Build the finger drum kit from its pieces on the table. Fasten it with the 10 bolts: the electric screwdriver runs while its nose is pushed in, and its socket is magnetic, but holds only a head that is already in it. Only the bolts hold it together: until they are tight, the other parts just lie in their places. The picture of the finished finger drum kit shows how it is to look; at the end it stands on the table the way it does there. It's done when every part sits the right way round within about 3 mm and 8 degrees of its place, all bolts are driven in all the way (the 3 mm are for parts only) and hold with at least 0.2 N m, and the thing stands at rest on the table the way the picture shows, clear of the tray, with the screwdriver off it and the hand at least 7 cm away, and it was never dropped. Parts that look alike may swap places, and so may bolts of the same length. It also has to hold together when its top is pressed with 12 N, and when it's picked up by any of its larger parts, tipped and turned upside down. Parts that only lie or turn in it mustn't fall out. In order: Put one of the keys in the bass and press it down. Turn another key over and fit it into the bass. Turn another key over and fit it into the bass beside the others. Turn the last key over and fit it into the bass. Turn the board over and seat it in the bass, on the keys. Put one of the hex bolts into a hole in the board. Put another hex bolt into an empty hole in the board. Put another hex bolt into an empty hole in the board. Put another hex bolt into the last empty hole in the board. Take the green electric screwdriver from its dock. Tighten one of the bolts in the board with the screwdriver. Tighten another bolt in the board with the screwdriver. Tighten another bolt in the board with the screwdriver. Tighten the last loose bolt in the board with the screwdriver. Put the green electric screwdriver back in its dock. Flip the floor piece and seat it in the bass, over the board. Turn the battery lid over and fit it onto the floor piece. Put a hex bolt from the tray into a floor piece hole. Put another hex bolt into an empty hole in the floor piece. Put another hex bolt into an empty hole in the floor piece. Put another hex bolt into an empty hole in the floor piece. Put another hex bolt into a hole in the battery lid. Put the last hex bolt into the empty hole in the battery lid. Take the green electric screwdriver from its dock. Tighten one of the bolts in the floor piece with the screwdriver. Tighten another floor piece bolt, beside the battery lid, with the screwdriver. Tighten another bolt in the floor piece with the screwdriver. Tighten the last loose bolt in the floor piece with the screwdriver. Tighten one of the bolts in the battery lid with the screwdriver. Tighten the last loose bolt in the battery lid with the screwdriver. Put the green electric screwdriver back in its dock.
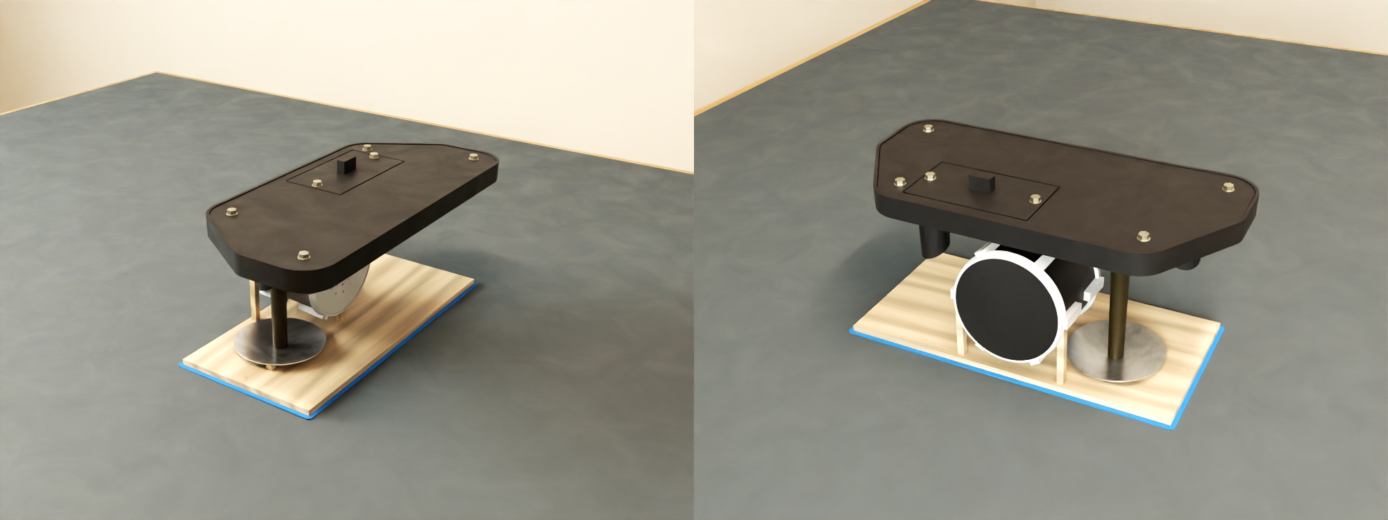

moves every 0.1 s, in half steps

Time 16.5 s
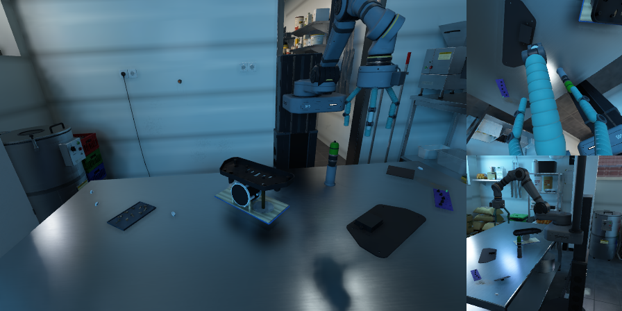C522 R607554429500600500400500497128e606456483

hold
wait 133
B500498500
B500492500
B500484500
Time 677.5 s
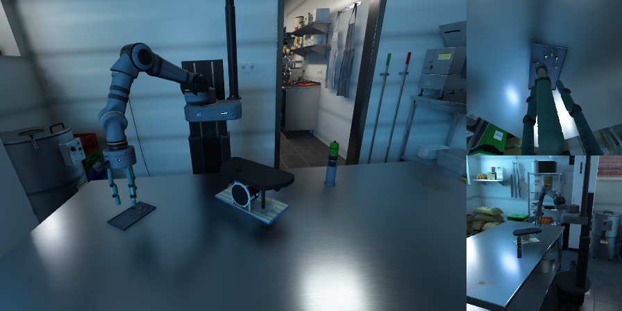C522 R395611432500600491590504544056e416489466

R499498506500406502500
R499498506498408500500
R500498508498406500500
R500500508496406501500
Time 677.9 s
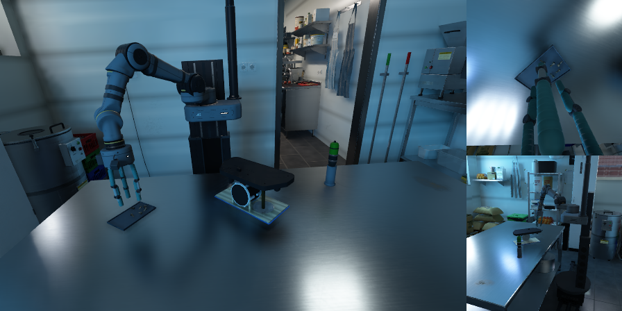C522 R395610434505600492539506592056e412488467

R500500508496408499500
R500500508494406499500
R500500508492406500500
R500502508492406500500
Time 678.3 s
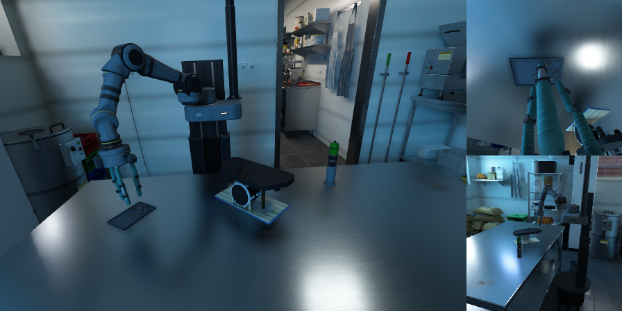C522 R395610435511599493470510595056e407489468

R500502508492406500500
R500502508489408498500
R500504508487408498500
R500508508487412498500
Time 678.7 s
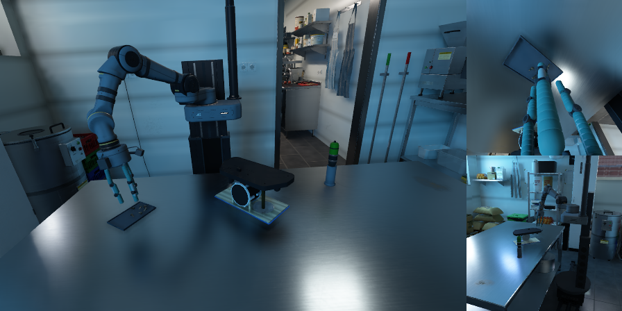C522 R395611437516599494416517552056e404490469

R499518506489436498500
R499524504494462499500
R498518502498484498500
R502506500
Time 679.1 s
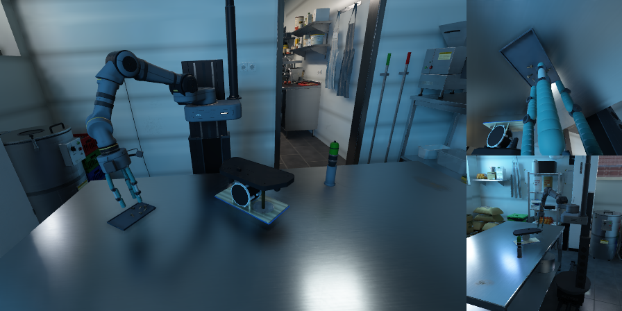C522 R395615438519598495406520529056e401494468

R500500500500500500500
hold
hold
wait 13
R500500500500500500461
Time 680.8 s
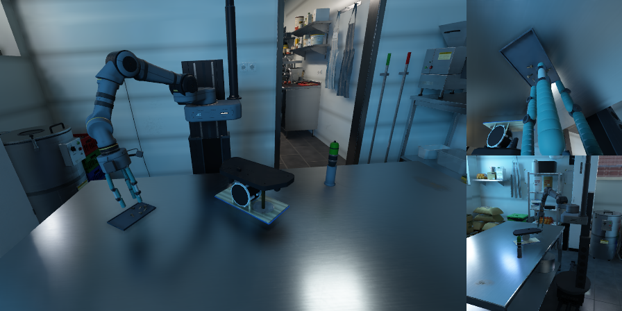C522 R395615438519598495406519529056e401494468

R500502500
R500506500
R500510500
R500510500
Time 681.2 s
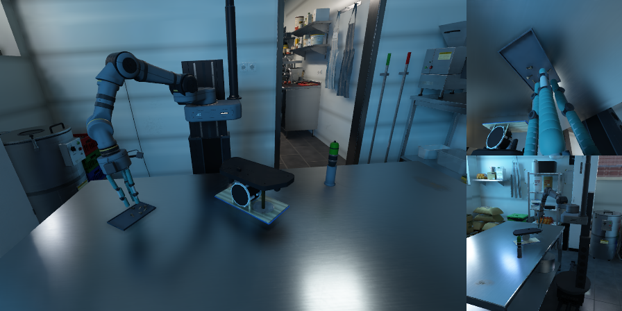C522 R395617438519598495406519529024e401495468

R500510500
R500510500
R500510500
R500508500498498500500
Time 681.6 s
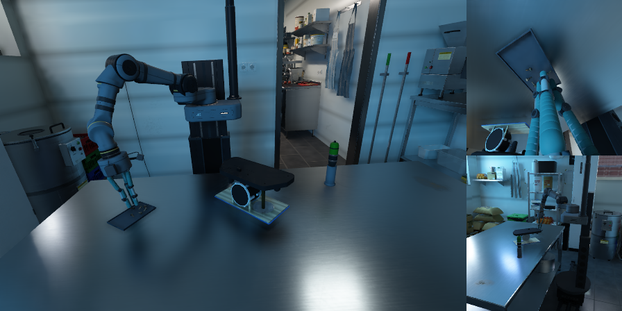C522 R395619438519598495406519528017e400497468

R498508500
R498510500
R500510500
R500508500
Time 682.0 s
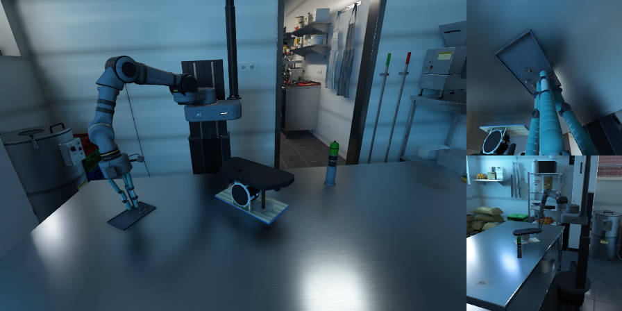C522 R395621438519598494406519528017e400498467

R500508500
R500508500
R500508500
R500508500
